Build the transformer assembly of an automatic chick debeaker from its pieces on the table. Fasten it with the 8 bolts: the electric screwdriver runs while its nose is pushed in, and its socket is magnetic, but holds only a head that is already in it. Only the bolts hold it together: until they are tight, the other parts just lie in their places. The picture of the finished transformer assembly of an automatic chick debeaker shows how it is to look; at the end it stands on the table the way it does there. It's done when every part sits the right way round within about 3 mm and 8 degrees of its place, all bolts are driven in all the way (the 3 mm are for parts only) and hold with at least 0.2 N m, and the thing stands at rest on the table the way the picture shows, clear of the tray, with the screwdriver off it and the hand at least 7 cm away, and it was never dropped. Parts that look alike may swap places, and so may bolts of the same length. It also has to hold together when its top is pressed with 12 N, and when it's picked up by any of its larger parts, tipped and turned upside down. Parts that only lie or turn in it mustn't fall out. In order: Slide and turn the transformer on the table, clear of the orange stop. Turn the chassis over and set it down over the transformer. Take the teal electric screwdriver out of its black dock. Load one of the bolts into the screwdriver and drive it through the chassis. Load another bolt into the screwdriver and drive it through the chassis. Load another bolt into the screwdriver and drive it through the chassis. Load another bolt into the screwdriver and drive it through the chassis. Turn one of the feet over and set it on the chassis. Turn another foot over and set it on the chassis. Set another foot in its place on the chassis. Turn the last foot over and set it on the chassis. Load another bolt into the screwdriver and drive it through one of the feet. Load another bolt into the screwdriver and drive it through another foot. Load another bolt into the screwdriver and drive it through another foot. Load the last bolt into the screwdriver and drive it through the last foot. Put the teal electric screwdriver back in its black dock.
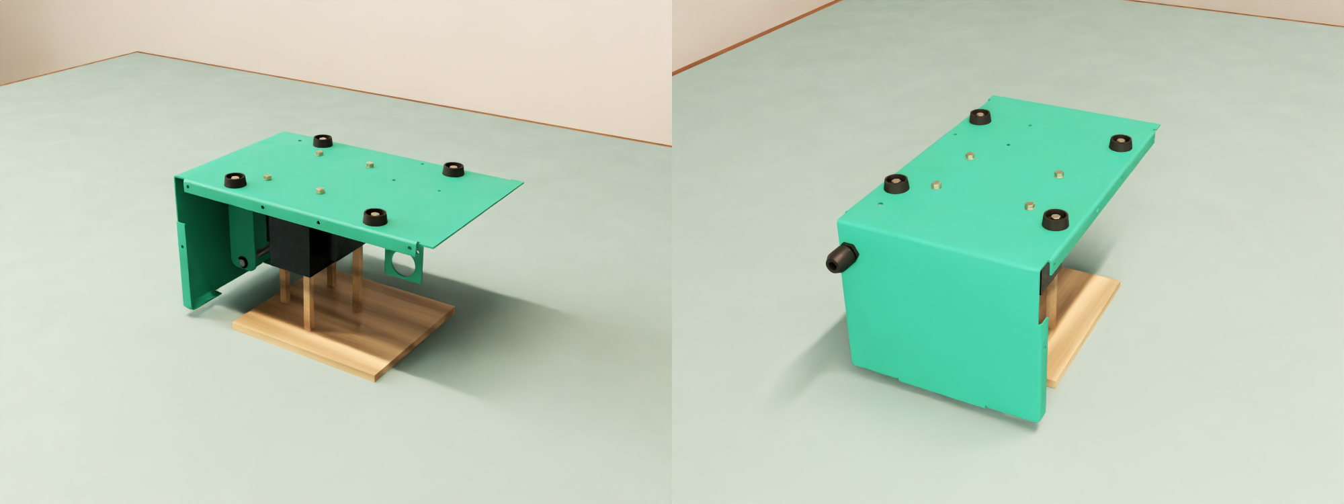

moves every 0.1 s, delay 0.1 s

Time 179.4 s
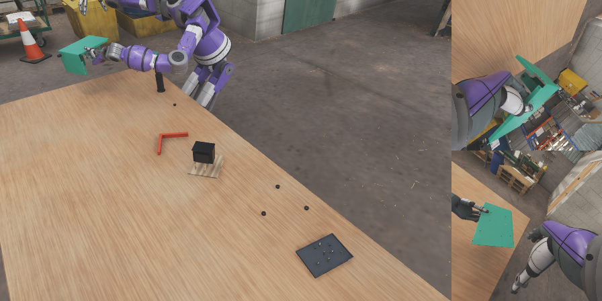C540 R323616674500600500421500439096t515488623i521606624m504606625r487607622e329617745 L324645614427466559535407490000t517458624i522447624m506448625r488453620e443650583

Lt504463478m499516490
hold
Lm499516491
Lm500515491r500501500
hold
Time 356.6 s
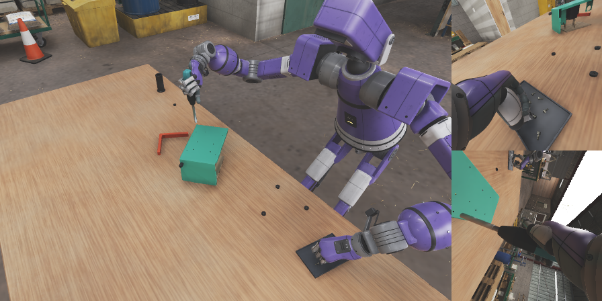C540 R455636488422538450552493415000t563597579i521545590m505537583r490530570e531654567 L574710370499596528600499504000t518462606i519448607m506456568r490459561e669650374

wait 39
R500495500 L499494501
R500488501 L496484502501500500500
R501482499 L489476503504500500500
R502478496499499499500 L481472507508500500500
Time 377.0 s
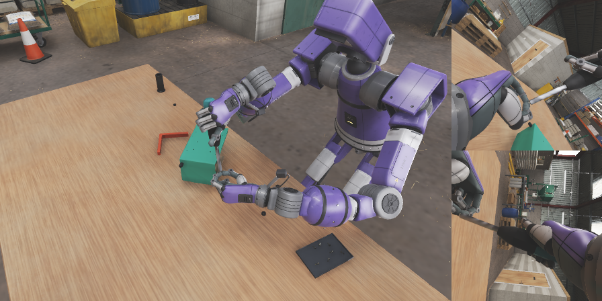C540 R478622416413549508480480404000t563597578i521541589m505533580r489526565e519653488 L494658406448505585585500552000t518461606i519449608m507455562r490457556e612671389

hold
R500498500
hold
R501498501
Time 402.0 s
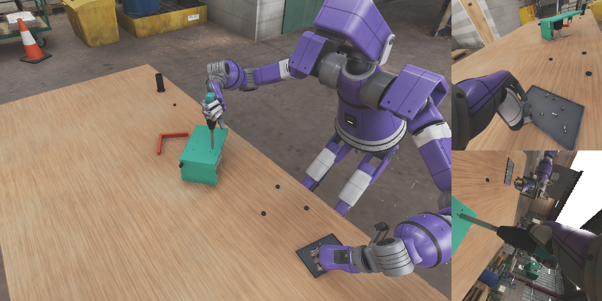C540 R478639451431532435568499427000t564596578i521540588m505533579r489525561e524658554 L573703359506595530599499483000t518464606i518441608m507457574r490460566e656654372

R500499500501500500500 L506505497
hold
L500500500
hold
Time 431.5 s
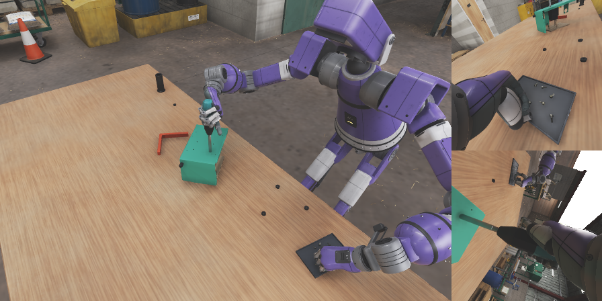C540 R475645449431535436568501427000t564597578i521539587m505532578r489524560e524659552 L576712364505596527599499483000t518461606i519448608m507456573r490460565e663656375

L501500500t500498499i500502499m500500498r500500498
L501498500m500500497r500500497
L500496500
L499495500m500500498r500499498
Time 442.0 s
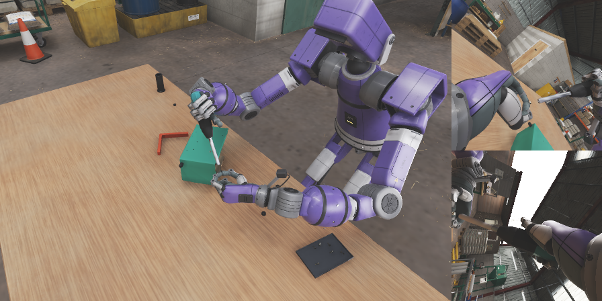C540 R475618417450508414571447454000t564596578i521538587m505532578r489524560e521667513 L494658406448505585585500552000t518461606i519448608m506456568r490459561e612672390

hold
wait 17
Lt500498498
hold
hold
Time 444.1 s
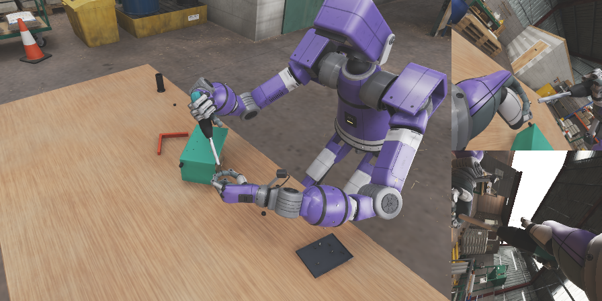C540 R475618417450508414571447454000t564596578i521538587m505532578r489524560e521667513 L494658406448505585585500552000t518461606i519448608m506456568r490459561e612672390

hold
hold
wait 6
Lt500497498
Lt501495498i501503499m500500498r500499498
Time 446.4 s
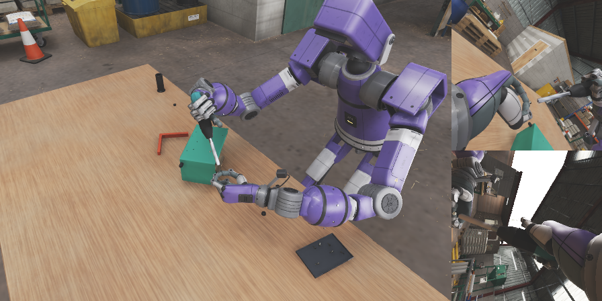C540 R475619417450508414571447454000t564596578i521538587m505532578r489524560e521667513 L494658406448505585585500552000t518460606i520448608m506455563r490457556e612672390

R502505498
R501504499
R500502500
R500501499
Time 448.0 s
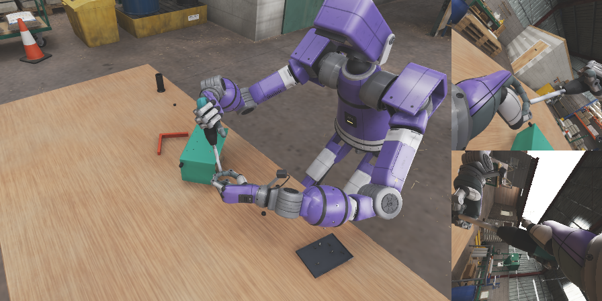C540 R478621411437523426562457434000t564596578i521538587m505532578r489524559e517662515 L494658406448505585585500552000t517461606i520448608m506455563r490457555e612672390

R502497497510517497500
R502498498509518497500
R502498498509518497500
R502498499508518497500
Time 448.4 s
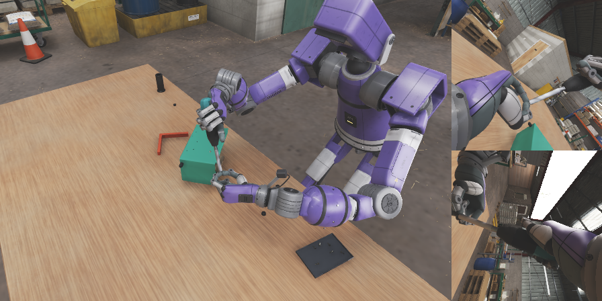C540 R477621410422534448542467416000t564596578i521538587m505532578r489524559e516659508 L494658406448505585585501552000t518460606i520448608m506455563r490457555e612672390

R502498500507518497500
R501499503505518496500
R500500505504518495500
R501500505503518495500
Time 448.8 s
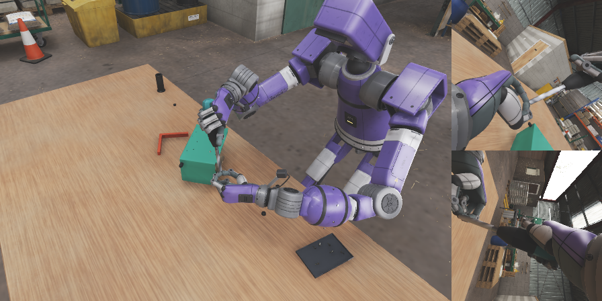C540 R477621411413542474517475405000t564596578i521538587m505532578r489524559e517657498 L494658406448505585585501552000t518461606i520448608m506455563r490457555e612672390

R501500505503518495500
R501500505503518495500
R501500505503517495500
R502499503502510496500
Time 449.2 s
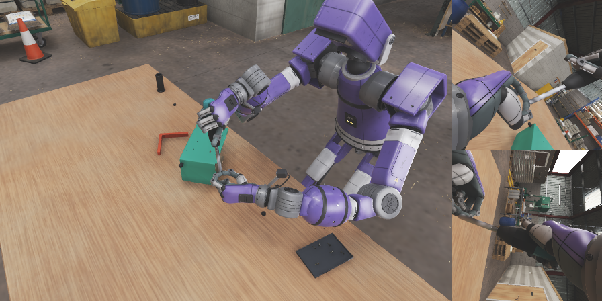C540 R477621414412547499489479403000t564596578i521538587m505532578r489524559e519654490 L494658406448505585585501552000t518461606i520448608m506455563r490457555e612672390

R502498501
R501498501500501499500
hold
hold
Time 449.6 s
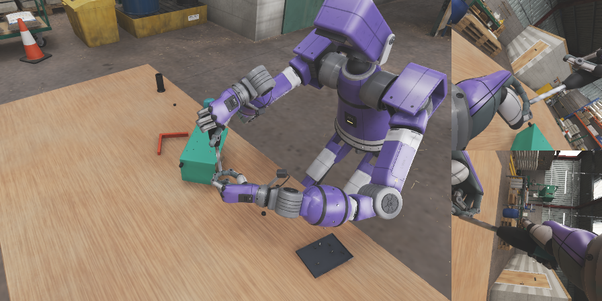C540 R477621416413549508480481404000t564596578i521538587m505532578r489524559e520652487 L494658406448505585585501552000t518461606i520448608m506455563r490457555e612672390

hold
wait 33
Lt500497498i500502499
Lt500499500i500501500
Lt500501500i500499500
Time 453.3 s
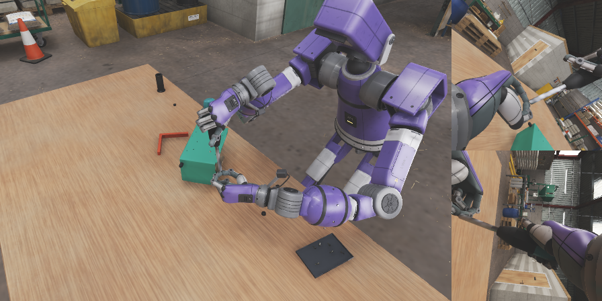C540 R477621416413549509479481404000t564596578i521538587m505532578r489524559e520652487 L494658406448505585585500552000t518461606i519448608m506455563r490457555e612672390

Lt500502500i500498500
L500500500t500503500i500497500
R501499500499500498500 Lt500503500i500497500
Lt500503500i500497500
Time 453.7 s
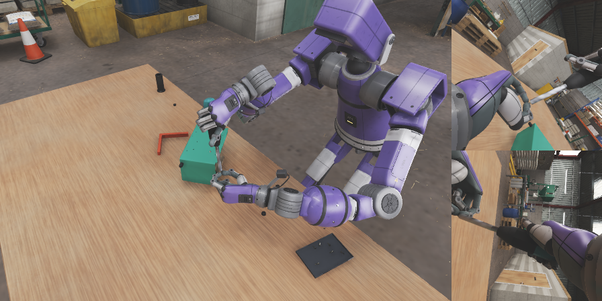C540 R478621416414550508479480404000t564596578i521538587m505532578r489524559e520652487 L494658406448505585585500552000t518463606i519446608m506455563r490457555e612672390

hold
hold
Li499497500m500501504r500501503
Lt500499500i499498500m500501506r500501505
R500497501 Lm500500507r500501506
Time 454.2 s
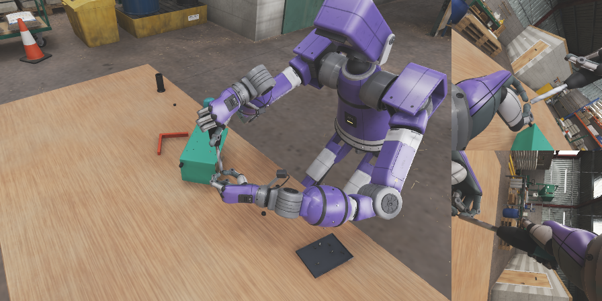C540 R478621416414550508479480404000t564596578i521538587m505532578r489524559e520652486 L494658406448505585585500552001t518465606i519443608m506456563r490457556e612672390

R500494501 Lm500500506r500501506
R499491502 Lm500500502r500501505
R499489502 L505502495499501499500m500500502r500501504
R499488502 L517506484495502498500m500500502
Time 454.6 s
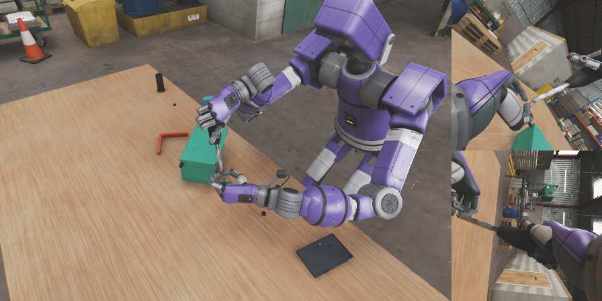C540 R477619416414550508479480404000t564596578i521538587m505532578r489524559e519651486 L494658406448505585585500552000t518464606i518441608m506456571r490459564e612672390

R498491507500497500500 L528511475490504497500t500501500
R496499518501490502500 L534514477485507496500m500500502
R494507529503485503500 L535516482482508495500m500500502
R493509533503483504500 L535516485480509495500
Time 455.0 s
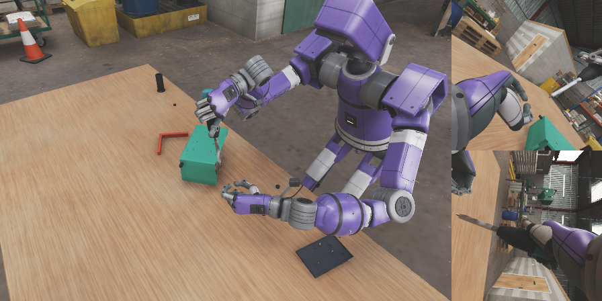C540 R476616420413549502486480403000t564596578i521538587m505532578r489524559e517651490 L505663397454520586588504546001t518465606i518441608m506457573r490460566e620670385

R493510533503482504500 L536517485479510495500i500499500
R493510531503482504500 L537516485479510495500
R492510532503482504500 L537516485479509494500
R492509533502482503500 L536517486479510494500
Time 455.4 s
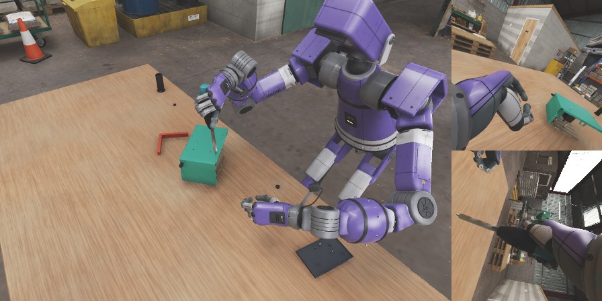C540 R473621433411542481513485402000t564596578i521538587m505532578r489524559e515658512 L521671390467549581594509532002t518465606i519441608m506457574r490460566e630666378

R492509533502482503500 L535518486479510494500t500501500
R492509532503483504500 L534518486480509495500
R491510533503483504500 L534518486480509495500e522485491
R491513533503482503500r500504493 L533518486479510494500
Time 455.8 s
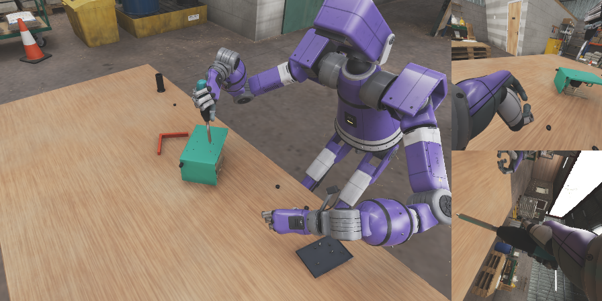C540 R470625446416537460540491409000t564596578i521538587m505532578r489524559e517659534 L537680383482574565598509516002t518466606i519440608m506457574r490460566e640661374

R490517534503483503500e512502530 L534518485479510494500i500499500
R490523532502486503500 L535519486480510494500
R492526527502489502500 L536520486482512495500
R493524522502491502500 L536522486487516497500
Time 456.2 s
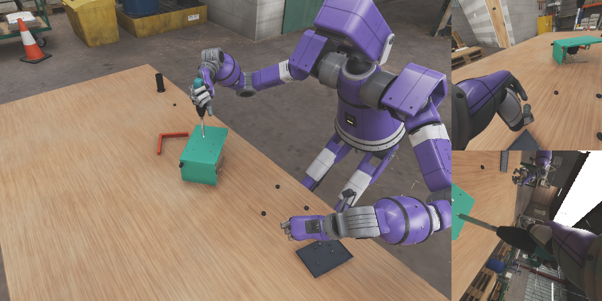C540 R467632460426534442561497421000t564596578i521538587m505532578r489524559e523660548 L552689376497592540600504499003t518466606i519440608m506457574r490460566e650654371

R495518516502494501500 L535523485493520498500
R498509507501497500500 L533524484497524499500
L530523485499524500500
R500500500501500499500 L525521488500521500500
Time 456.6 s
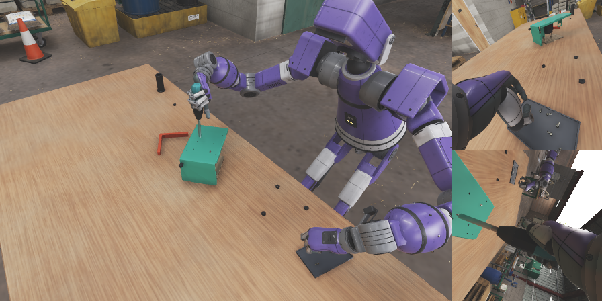C540 R465639466431533435568499427000t565596578i521538586m505532578r489524559e527663551 L568699369509596526595500470003t518466606i519439608m506457574r490460566e655653371

L518516491500516499500
L508507496500508499500
hold
hold
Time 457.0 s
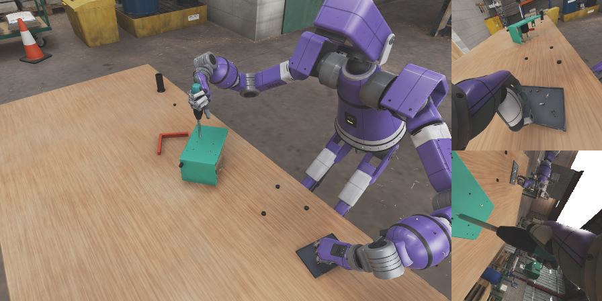C540 R465640466431533435568499427000t565596578i521538586m505532578r489524559e526663551 L576706365515596524586500449003t518466606i519439608m506457574r490460566e653655372

hold
hold
R500499500501500500500
hold
hold
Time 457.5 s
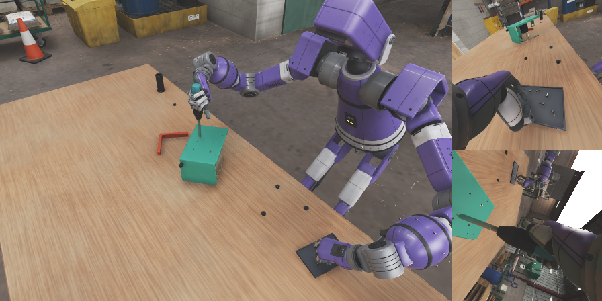C540 R465639466431533436568500427000t565596578i521538586m505532578r489524559e526663551 L576706365515596524586499449003t518466606i519439608m506457574r490460566e653655372

hold
hold
hold
hold
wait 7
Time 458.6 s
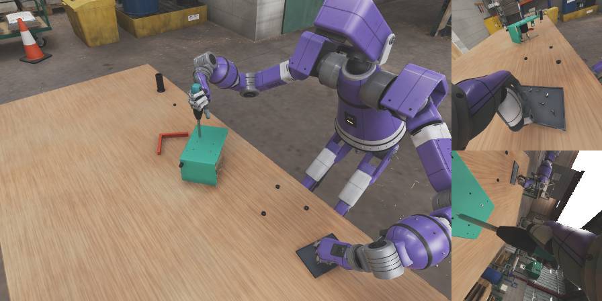C540 R465640466431533436568500427000t565596578i521538586m505532578r489524559e526663551 L576706365515596524586499449003t518466606i519439608m506457574r490460566e653655372

hold
hold
hold
hold
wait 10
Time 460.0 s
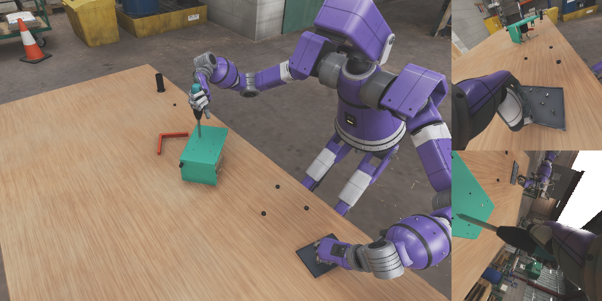C540 R465640466431533436568500427000t565596578i521538586m505532578r489524559e526663551 L576706365515596524586499449003t518466606i519439608m506457574r490460566e653655372

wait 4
R500500500
R497501498501500499500
R494502495
R493502495
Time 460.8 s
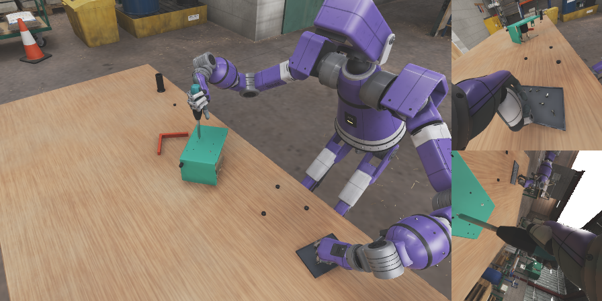C540 R464640466431534436568500427000t565596578i521538586m505532578r489524559e526662551 L576706365515596524586499449003t518466606i519439608m506457574r490460566e653655372

R495502496501500500500
R498502499
R500502500
R501501501
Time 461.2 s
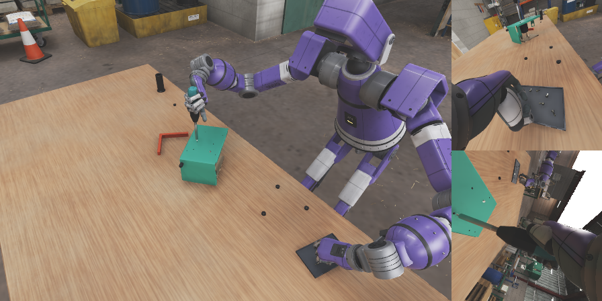C540 R462641464431534436568500427000t565596578i521538586m505532578r489524559e525662549 L576706365515596524586499449003t518466606i519439608m506457574r490460566e653655372

hold
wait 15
R500500500
R500501500
R500501500
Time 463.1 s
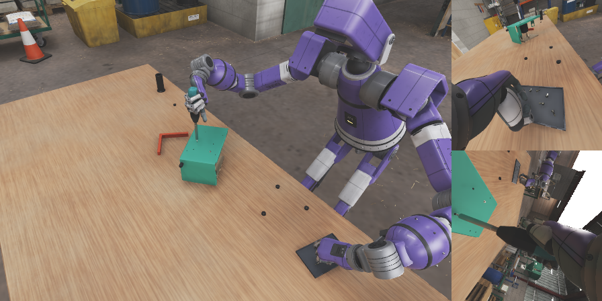C540 R462642464431534436568500427000t565596578i521538586m505532578r489524559e525663549 L576706365515596524586499449003t518466606i519439608m506457574r490460566e653655372

R500501500
hold
R501500500
R501501501
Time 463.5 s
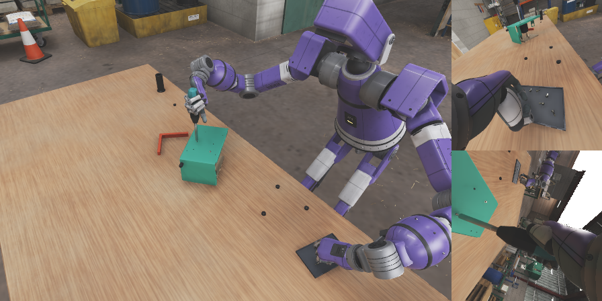C540 R462643464431534436568500427000t565596578i521538586m505532578r489524559e525663549 L576706365515596524586499449003t518466606i519439608m506457574r490460566e653655372

hold
R500500500
hold
hold
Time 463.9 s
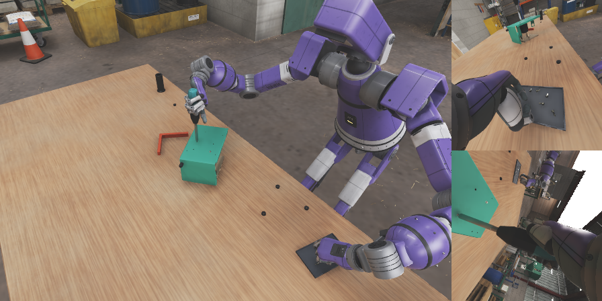C540 R462643464431534436568500427000t565596578i521538586m505532578r489524559e526663549 L576706365515596524586499449003t518466606i519439608m506457574r490460566e653655372

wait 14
R500500500
R500501500
R501502500
hold
R500502501
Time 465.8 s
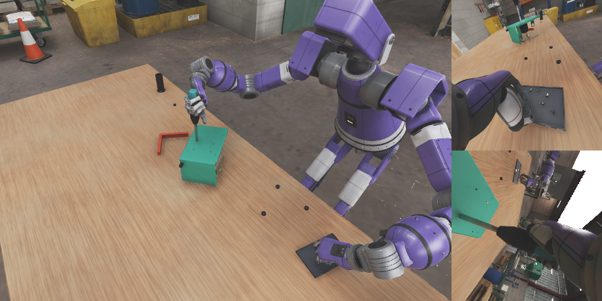C540 R462644464431534436568500427000t565596578i521538586m505532578r489524559e526663549 L576706365515596524586499449003t518466606i519439608m506457574r490460566e653655372

R499502502
R499502503
hold
R500501501501500500500
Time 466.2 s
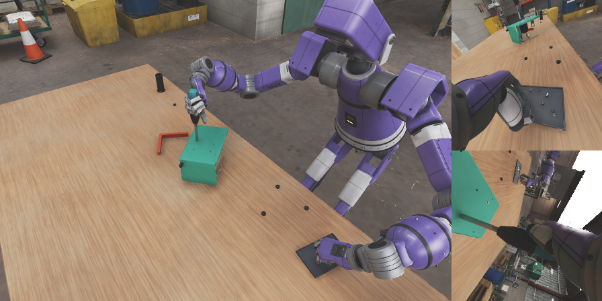C540 R462644465431534436568500427000t564597578i521538586m505532578r489523558e526663549 L576706365515596524586499449003t518466606i519439608m506457574r490460566e653655372

hold
R501501499r500504493
R501501496
R501501495
R501500496i501499491m501501492
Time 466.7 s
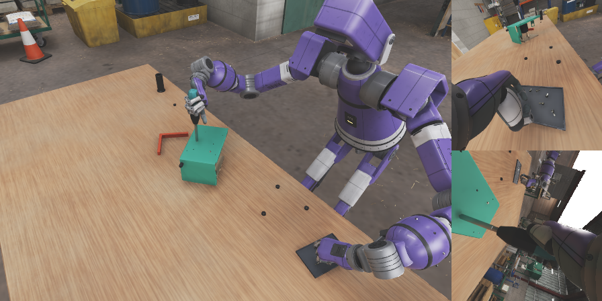C540 R462644464431534436568501427000t564597578i521538586m505532578r489523558e526663549 L576706365515596524586499449003t518466606i519439608m506457574r490460566e653655372

hold
hold
R501501501
R502501504
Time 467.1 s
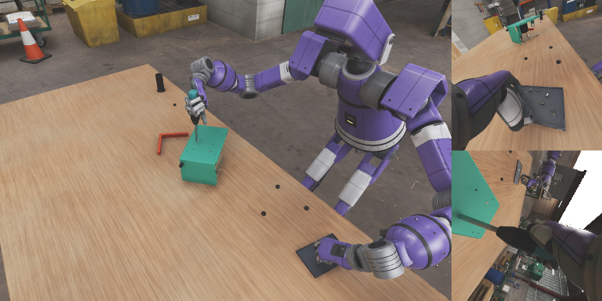C540 R462644464431535436568501427000t565596578i521537586m505532578r489523558e525663549 L576706365515596524586499449003t518466606i519439608m506457574r490460566e653655372

R502501505
hold
R501501502
R501501501
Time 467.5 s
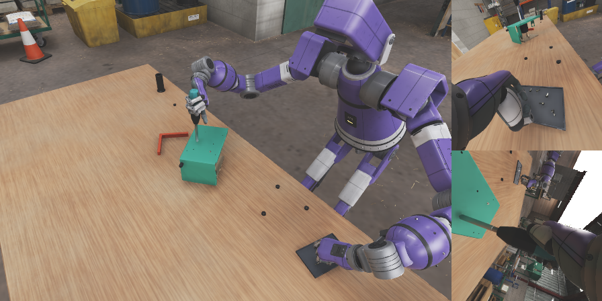C540 R463644465431534436568501427000t564596578i521537586m505532578r489523558e526664550 L576706365515596524586499449003t518466606i519439608m506457574r490460566e653655372

R500501500
R498501499r500504493
R498501499
R499501499
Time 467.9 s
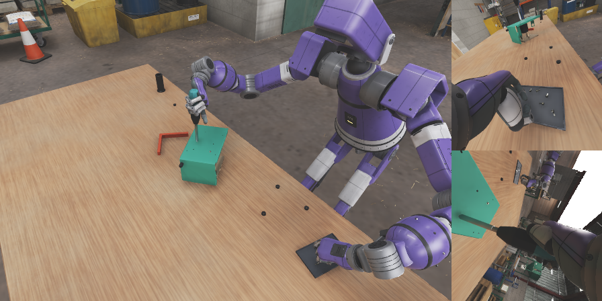C540 R462644465431534436568501427000t564596578i521537586m505532578r489523558e526664549 L576706365515596524586499449003t518466606i519439608m506457574r490460566e653655372

hold
hold
Rm500501491
hold
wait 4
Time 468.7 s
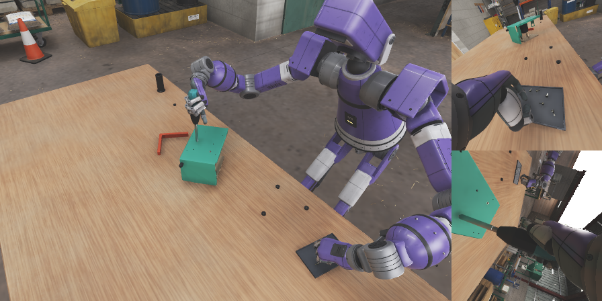C540 R462644464431535436568501427000t564596578i521537586m504531578r489523558e526663549 L576706365515596524586499449003t518466606i519439608m506457574r490460566e653655372

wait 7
R500502501
hold
R500503500
hold
R500503500
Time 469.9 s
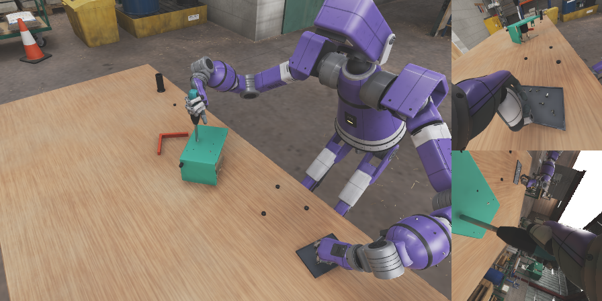C540 R462644465431534436568501427000t564597578i521537586m504531578r489523558e526664549 L576706365515596524586499449003t518466606i519439608m506457574r490460566e653655372

hold
hold
hold
R499503500
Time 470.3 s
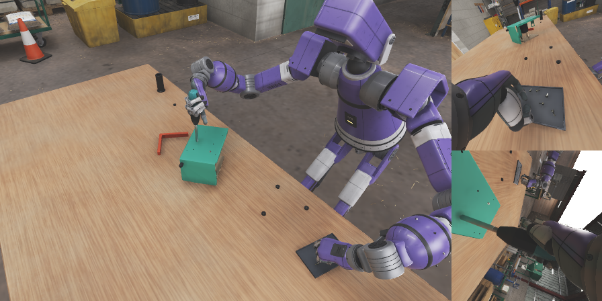C540 R462645465431535436568501427000t564597578i521537586m504531578r489523558e526664549 L576706365515596524586499449003t518466606i519439608m506457574r490460566e653655372

hold
hold
hold
R500503500
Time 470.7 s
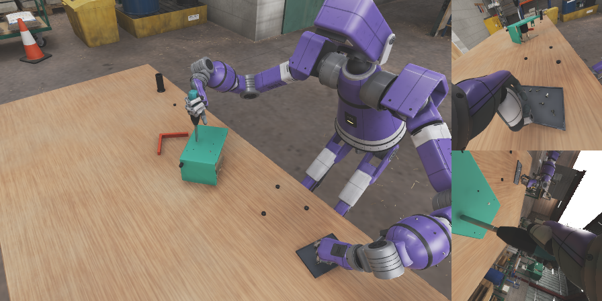C540 R462645464431535436568501427000t564597578i521537586m504531578r489523558e526664549 L576706365515596524586499449003t518466606i519439608m506457574r490460566e653655372

R500503499
hold
hold
hold
